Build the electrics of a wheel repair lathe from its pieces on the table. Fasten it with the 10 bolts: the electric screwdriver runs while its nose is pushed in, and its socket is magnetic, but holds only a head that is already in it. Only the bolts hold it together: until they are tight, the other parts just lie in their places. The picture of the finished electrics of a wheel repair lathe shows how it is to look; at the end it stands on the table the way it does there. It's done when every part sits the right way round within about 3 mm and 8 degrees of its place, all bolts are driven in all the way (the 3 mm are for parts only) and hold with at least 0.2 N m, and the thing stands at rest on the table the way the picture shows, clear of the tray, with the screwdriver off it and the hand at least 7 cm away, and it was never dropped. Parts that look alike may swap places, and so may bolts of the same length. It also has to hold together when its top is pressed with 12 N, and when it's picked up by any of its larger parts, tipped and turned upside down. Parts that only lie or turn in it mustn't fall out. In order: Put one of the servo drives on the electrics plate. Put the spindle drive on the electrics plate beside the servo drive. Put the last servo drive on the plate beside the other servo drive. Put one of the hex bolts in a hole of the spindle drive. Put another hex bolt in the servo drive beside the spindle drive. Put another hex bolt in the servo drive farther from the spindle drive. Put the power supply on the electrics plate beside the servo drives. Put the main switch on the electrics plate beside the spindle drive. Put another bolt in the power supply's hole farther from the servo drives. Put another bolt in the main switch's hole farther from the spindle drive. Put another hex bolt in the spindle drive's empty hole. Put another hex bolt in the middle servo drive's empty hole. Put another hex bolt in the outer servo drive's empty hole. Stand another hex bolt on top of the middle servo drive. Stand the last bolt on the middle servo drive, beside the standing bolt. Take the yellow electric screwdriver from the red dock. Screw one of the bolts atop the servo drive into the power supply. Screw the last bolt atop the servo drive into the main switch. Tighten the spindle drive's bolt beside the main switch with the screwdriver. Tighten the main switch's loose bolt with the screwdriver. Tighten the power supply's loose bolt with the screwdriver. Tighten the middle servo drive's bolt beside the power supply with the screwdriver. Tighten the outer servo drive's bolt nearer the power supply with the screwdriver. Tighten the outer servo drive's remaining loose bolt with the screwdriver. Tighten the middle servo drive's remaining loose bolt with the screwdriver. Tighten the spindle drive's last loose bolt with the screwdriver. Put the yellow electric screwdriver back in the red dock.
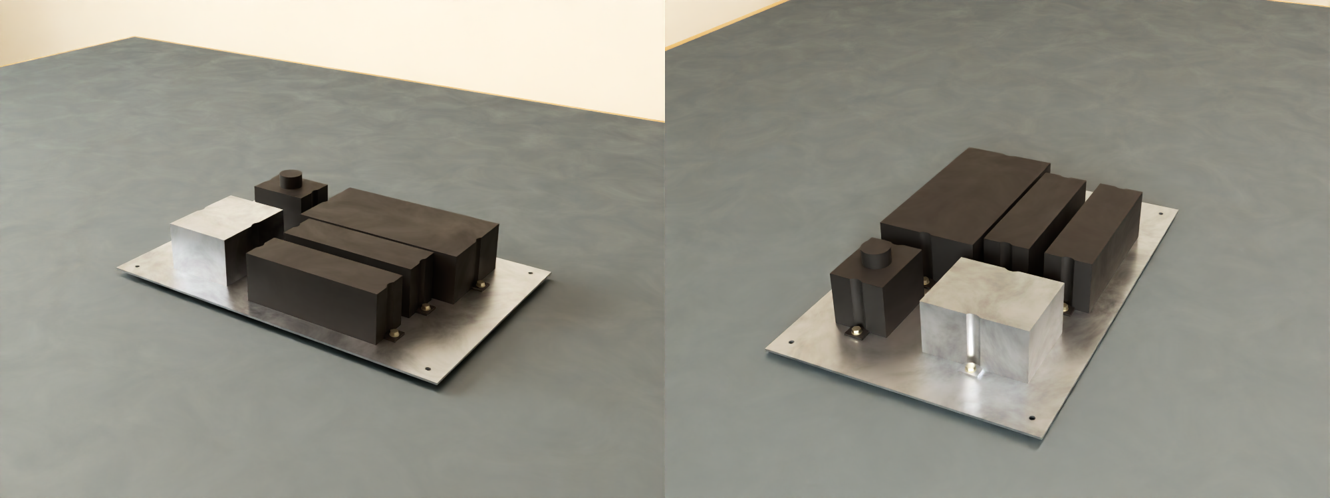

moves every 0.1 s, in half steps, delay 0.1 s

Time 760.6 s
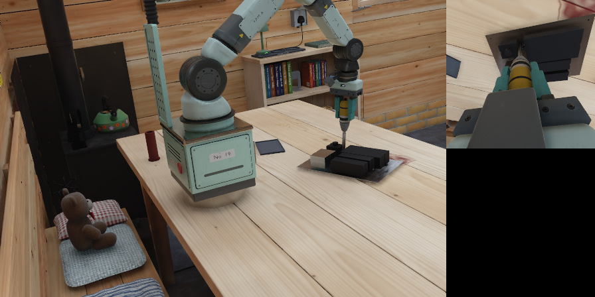C519 R587619638494600504574507433036e542502609

hold
hold
hold
hold
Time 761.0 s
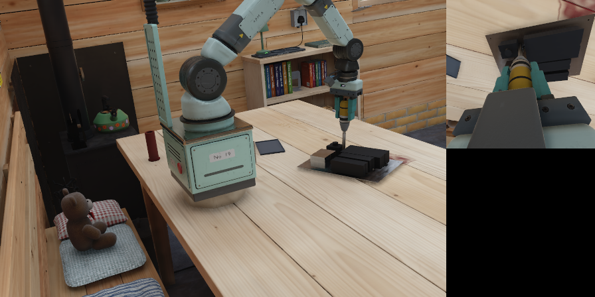C519 R587619638494600504574507433036e542502609

hold
hold
hold
hold
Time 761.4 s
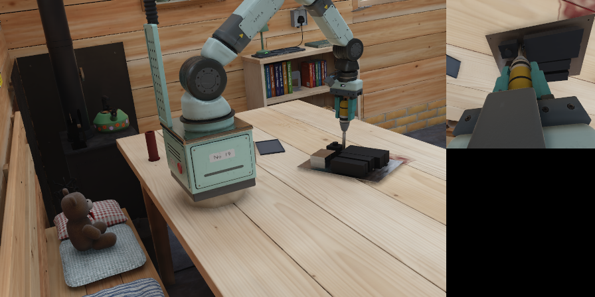C519 R587619638494600504574507433036e542502609

hold
hold
hold
hold
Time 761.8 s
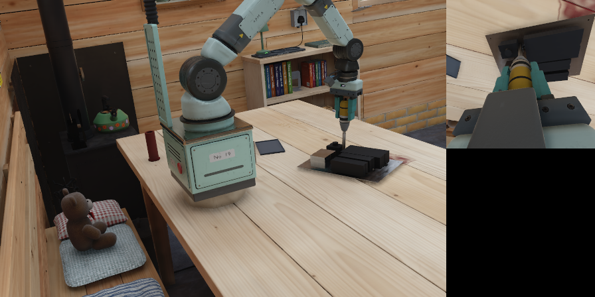C519 R587619638494600504574507433036e542502609

hold
hold
hold
hold
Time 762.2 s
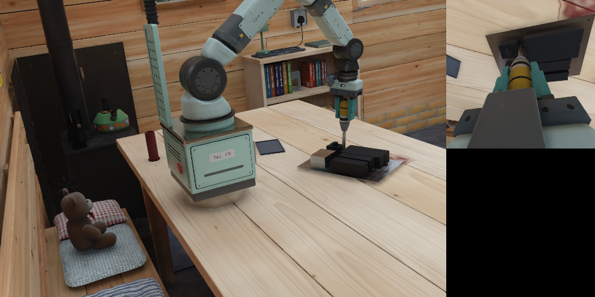C519 R587619638494600504574507433036e542502609

hold
hold
hold
hold
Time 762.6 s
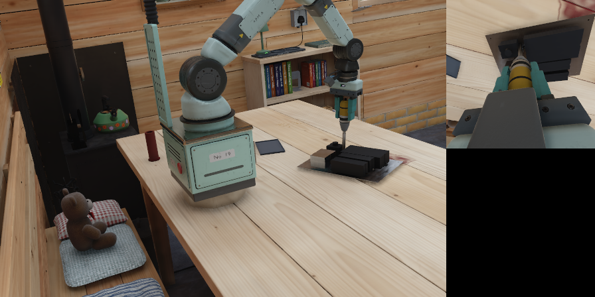C519 R587619638494600504574507433036e542502609

hold
hold
R500504500
R500502500
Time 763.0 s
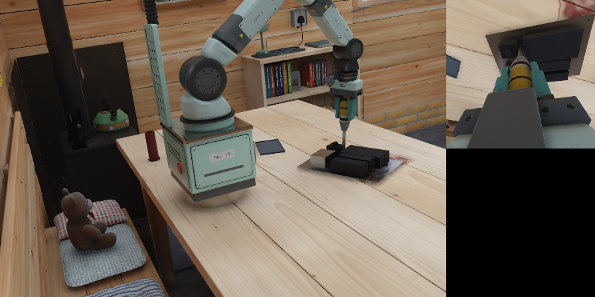C519 R587619638494600504574507433036e542502609

R498500501
R498500501
R498500501
R500502500
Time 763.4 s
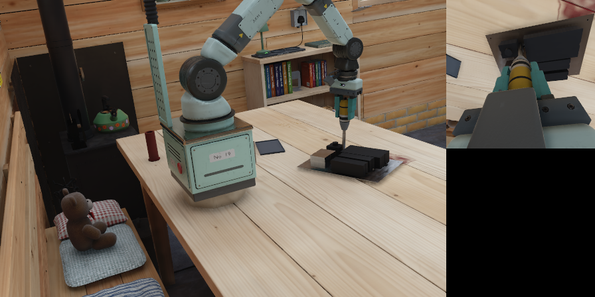C519 R587618638494600503574507433036e541501609

R500504500
R499506498
R499510498
R500510500
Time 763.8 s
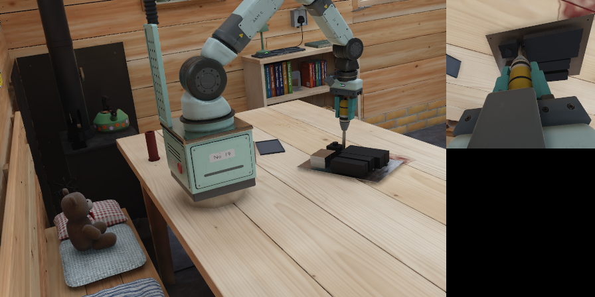C519 R587619638494600504574507433036e541501609

R500508500
hold
hold
hold
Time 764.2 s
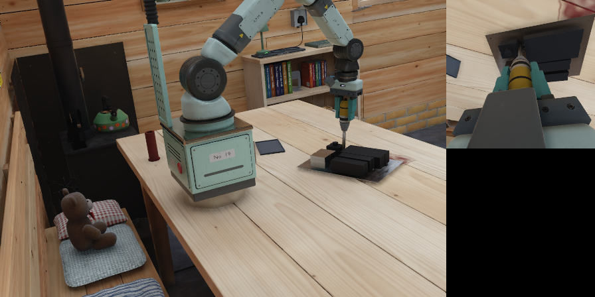C519 R587619638494600504574507433036e542502609

hold
hold
hold
hold
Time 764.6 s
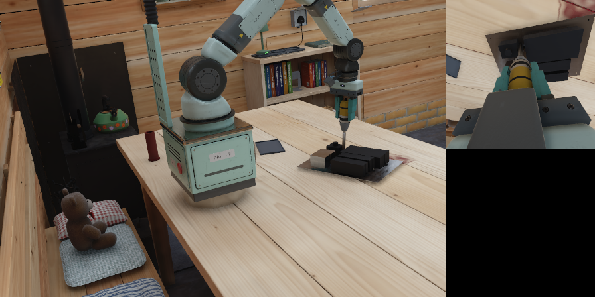C519 R587619638494600504574507433036e542502609

hold
hold
hold
hold
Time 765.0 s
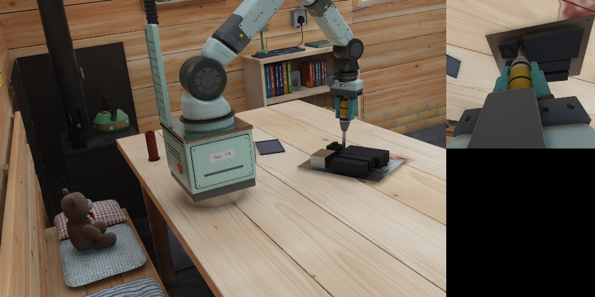C519 R587619638494600504574507433036e542502609

hold
hold
hold
hold
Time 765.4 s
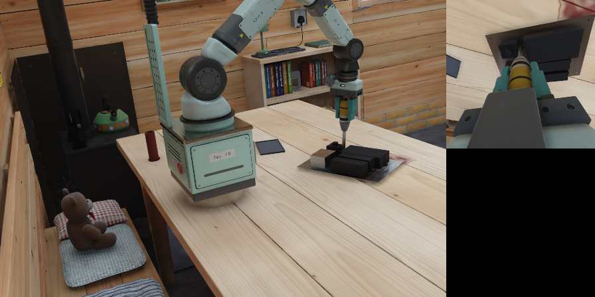C519 R587619638494600504574507433036e542502609

hold
hold
hold
hold
hold
